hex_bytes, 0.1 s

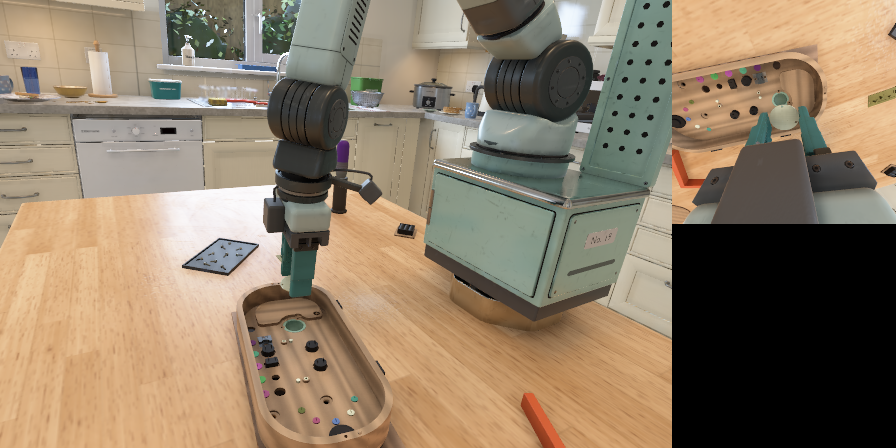R -38 268 505, -4 99 9, -34 -10 93, 41. Camera 370, 2 35 94, 100 -7 0

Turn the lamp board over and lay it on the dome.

7F17EB8518127EB7FF96D
